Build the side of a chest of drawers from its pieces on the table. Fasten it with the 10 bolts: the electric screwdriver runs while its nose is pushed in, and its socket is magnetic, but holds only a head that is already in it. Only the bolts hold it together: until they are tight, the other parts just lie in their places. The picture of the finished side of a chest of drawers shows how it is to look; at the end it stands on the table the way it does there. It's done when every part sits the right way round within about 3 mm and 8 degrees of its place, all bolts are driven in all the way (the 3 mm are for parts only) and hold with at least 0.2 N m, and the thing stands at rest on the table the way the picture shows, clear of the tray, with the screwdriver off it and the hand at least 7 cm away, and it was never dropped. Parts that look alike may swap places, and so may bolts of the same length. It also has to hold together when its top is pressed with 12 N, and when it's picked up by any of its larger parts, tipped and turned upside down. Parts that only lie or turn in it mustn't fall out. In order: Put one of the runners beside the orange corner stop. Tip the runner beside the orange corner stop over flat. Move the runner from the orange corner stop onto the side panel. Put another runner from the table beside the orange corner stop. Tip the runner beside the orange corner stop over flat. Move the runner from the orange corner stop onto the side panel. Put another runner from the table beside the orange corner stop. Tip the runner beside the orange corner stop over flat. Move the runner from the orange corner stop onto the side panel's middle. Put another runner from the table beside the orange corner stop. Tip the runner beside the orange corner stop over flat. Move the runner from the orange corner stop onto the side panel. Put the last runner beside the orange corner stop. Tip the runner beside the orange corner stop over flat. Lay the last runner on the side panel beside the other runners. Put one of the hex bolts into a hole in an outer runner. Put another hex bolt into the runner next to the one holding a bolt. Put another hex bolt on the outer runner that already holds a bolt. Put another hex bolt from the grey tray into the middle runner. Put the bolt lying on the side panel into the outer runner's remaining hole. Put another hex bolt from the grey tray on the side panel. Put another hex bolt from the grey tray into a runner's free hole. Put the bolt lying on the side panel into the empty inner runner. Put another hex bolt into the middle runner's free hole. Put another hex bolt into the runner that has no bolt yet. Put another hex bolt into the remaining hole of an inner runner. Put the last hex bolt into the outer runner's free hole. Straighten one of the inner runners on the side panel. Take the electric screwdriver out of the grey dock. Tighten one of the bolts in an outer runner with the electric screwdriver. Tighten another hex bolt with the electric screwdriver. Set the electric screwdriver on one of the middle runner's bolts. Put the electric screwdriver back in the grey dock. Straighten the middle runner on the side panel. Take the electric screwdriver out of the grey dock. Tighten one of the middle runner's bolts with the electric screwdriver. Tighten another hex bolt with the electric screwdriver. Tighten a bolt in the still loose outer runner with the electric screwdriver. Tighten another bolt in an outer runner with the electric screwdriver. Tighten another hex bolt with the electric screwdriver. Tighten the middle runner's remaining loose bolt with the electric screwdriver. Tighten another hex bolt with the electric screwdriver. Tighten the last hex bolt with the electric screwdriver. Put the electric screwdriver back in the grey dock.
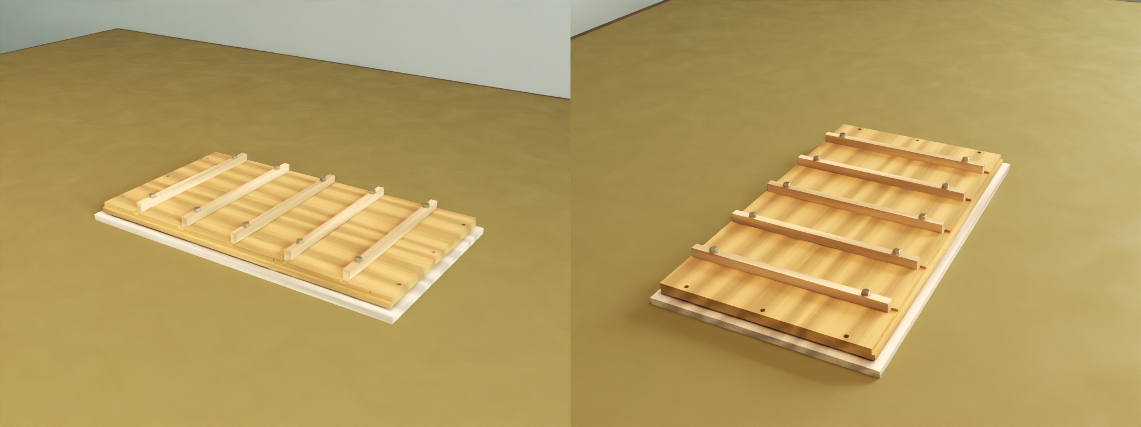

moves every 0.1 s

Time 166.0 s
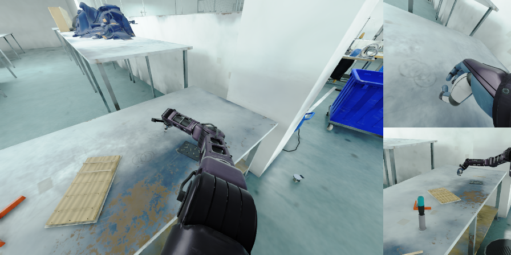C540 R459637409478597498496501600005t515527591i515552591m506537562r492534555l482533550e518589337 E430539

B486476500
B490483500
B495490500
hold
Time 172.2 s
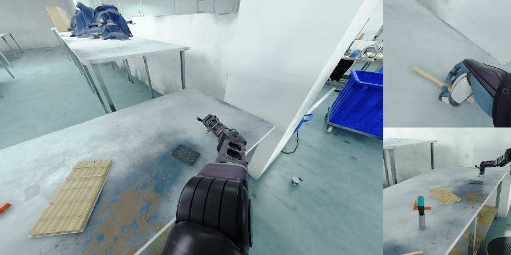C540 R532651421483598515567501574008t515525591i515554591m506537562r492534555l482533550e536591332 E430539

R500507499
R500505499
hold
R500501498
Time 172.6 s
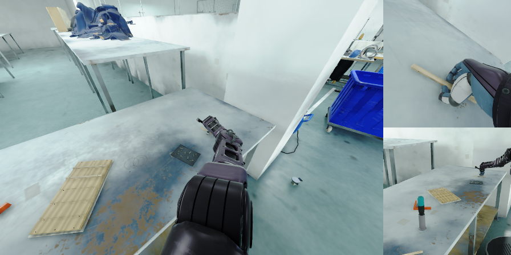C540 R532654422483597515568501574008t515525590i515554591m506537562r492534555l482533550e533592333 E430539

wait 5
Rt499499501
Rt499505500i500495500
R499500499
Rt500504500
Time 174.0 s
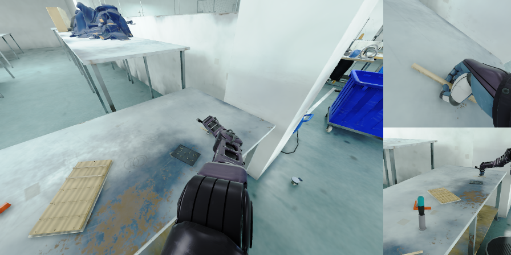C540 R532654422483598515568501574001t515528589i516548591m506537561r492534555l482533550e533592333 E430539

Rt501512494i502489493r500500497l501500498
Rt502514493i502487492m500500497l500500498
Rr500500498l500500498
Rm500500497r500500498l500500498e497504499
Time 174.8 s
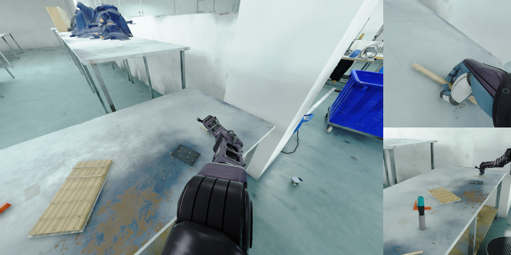C540 R532653422483598515568501574000t515529590i515547591m506537555r492534550l482533545e534592332 E430539

R499482498m500501498l500501498
R500478498r500501499
R500475498r500501499l500501499
R499474498
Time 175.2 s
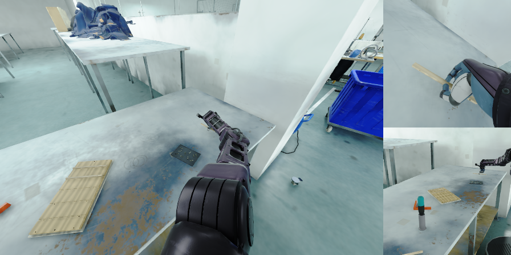C540 R532646421484598515568500574001t515529590i515547591m506538553r492535548l482534543e539589331 E430539

R499476499
R499480498r499501499
R500486498
R500493498
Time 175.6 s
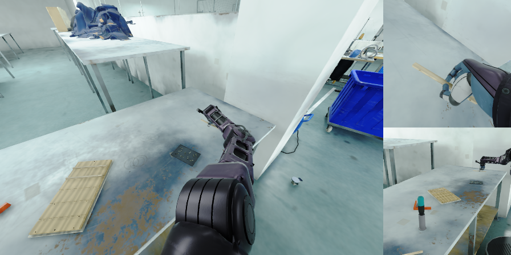C540 R532636421483598515568500574001t515529590i515547591m506538552r491536547l482535543e542586331 E430539

hold
R499499499
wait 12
Rt501514493
hold
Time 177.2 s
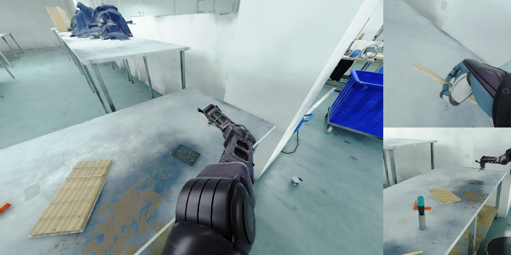C540 R532636421483598515568501574001t515529590i515547591m506538552r491536547l482535543e542586331 E430539

hold
Ri503486491
hold
hold
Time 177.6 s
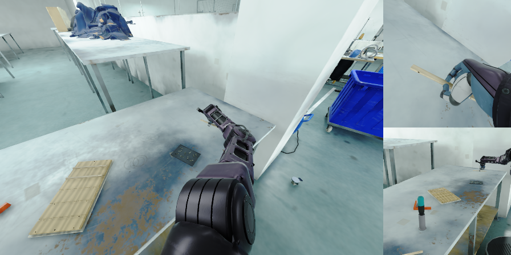C540 R532636421483598515568501574000t514530590i515547592m506538552r491536547l482535543e542586331 E430539

hold
hold
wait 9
Rt503513493
hold
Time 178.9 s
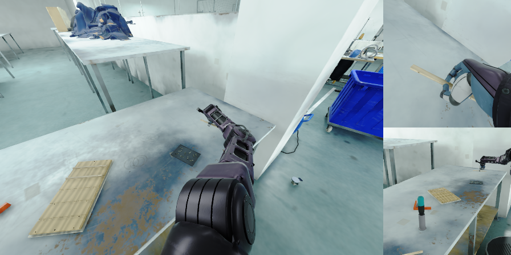C540 R532636421483598515568501574000t515529590i516547592m506538552r491536547l482535543e542586331 E430539

hold
hold
hold
hold
hold
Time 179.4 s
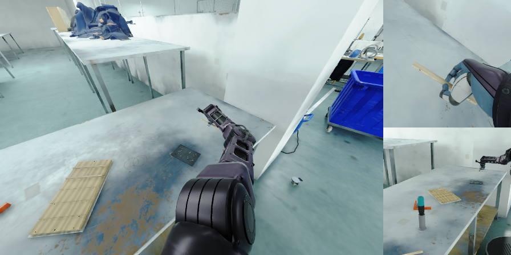C540 R532636421483598515568501574001t515529590i516547592m506538552r491536547l482535543e542586331 E430539

hold
B502503501
Rt501514492 B506509502
B511517503
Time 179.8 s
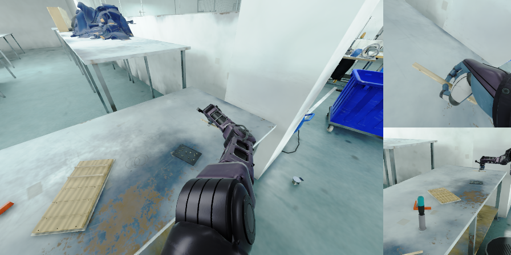C540 R532636421483597514568501574001t515529590i516547592m506538552r491536547l482535543e542586331 E430539

B516524505
B521532507
B525539508
B528544509
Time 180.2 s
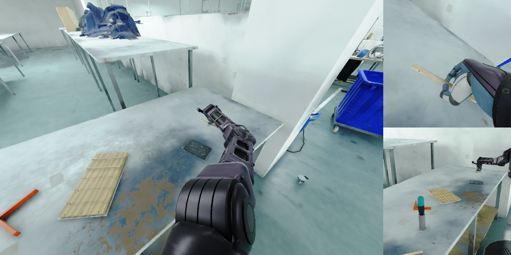C540 R532636421483598515568501574000t515529590i516547592m506538552r491536547l482535543e542586331 E430539

B531549511
B534552512
B536555512
B536557512
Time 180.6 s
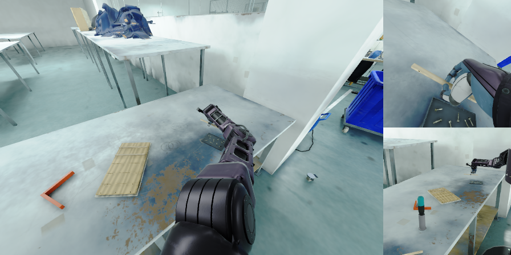C540 R532636421483598515568500574000t515529590i516547592m506538552r491536547l482535543e543586331 E430539

B537558512
B537557512
B536556512
B533552512
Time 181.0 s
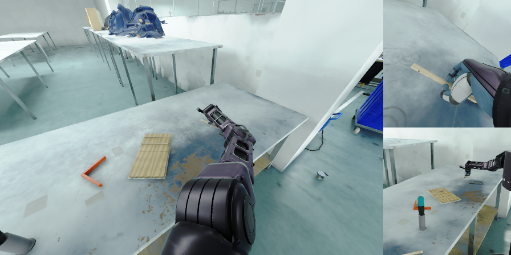C540 R533636421483598515568500574000t515529590i516547592m506538552r491536547l482535543e543586331 E430539

B531548511
B528543509
B525538508
B520531507
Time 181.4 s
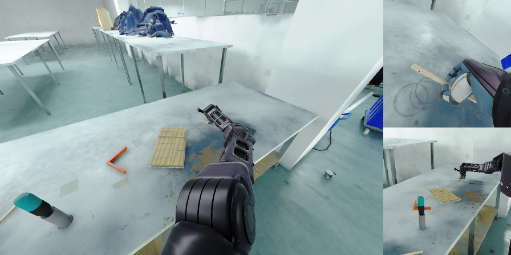C540 R533636421484598515568500574000t515529590i516547592m506538552r491536547l482535543e545586333 E430539

B515524505
B510516503
B505507502
B503504501
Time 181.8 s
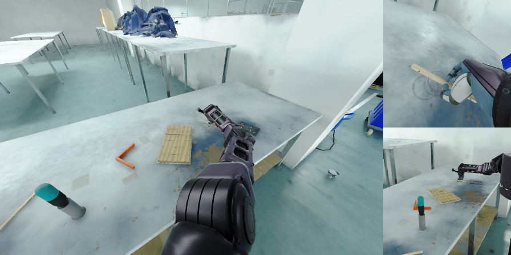C540 R533636422484598515568500574000t515529590i516547592m506538552r491536547l482535543e543586332 E430539

B506507501
B513514503
B519521505
B524528507
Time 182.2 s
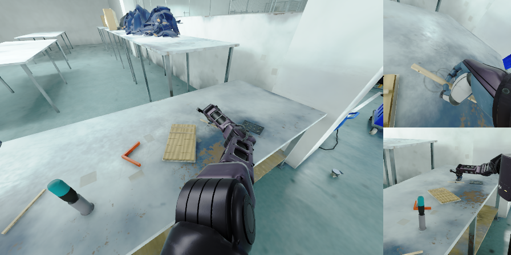C540 R532636421483597515568501574000t515529590i516547592m506538552r491536547l482535543e542586331 E430539

B530534508
B534540509
B538544510
B540547511
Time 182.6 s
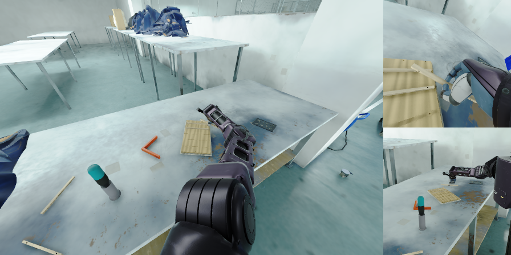C540 R532636421483598515568500574000t515529590i516547592m506538552r491536547l482535543e546586332 E430539

B542549512
B544551512
B545552512
B544552512
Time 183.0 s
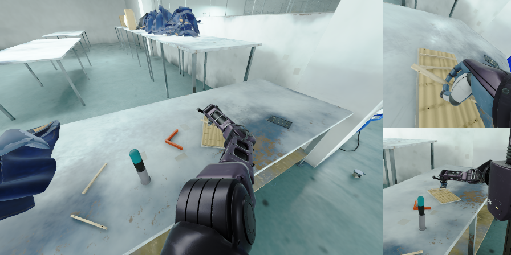C540 R533636421483598515568500574000t515529590i516547592m506538552r491536547l482535543e547586333 E430539

B542550512
B541547511
B538544510
B535540509
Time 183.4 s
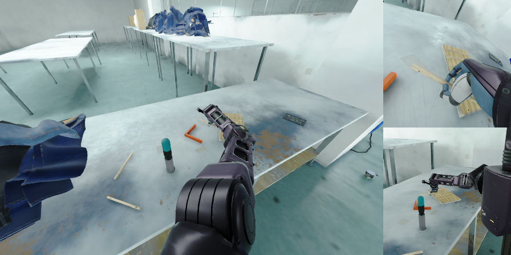C540 R533636421483598515568500574000t515529590i516547592m506538552r491536547l482535543e543586331 E430539

B530534508
B525529507
B519522505
B513515504
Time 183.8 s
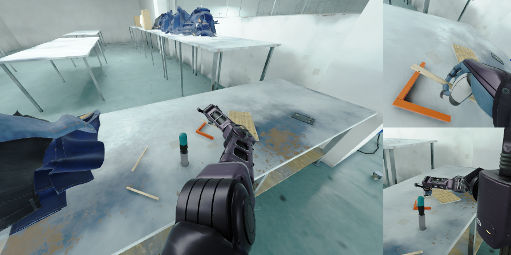C540 R533636422484598515568500574000t515529590i516547592m506538552r491536547l482535543e544586332 E430539

B507508502
Rt502514493
hold
hold
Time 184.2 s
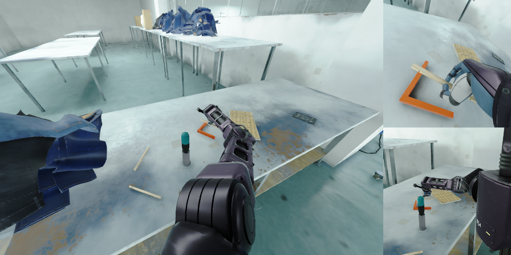C540 R533636421483598515568501574000t515529590i516547592m506538552r491536547l482535543e542586331 E430539

hold
hold
hold
hold
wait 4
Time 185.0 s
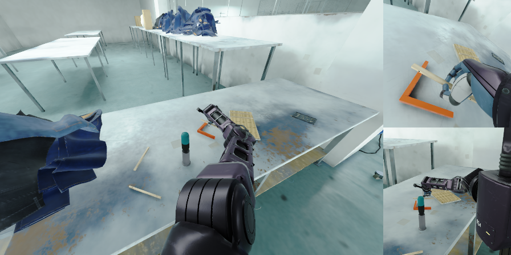C540 R532636421483598515568501574000t515529590i516547592m506538552r491536547l482535543e542586331 E430539

R500500496
R501500487500498500500
R503501477500496500500
R506502467500495500500
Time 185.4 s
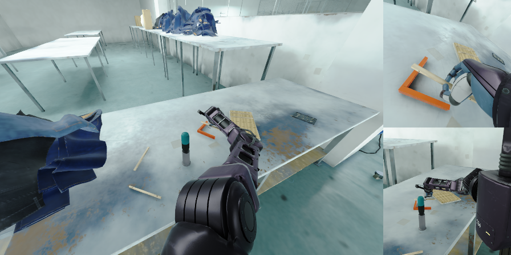C540 R533636415483598514565500576000t515529590i516547592m506538552r491536547l482535543e547588327 E430539

R506504463500494500500
R506506462500493500500
R505508464500493500500
R504511471500495500500e518507476
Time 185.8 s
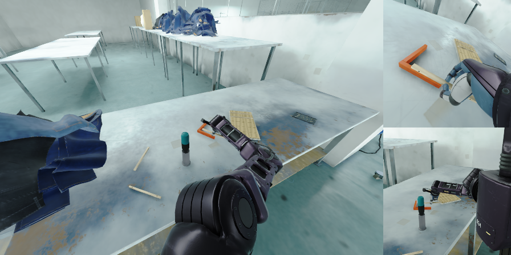C540 R536639400482597513558500582000t515529590i516547592m506538552r491536547l482535543e559594314 E430539

R503513479500497501500
R501514488
R499514494500499500500
R498512498
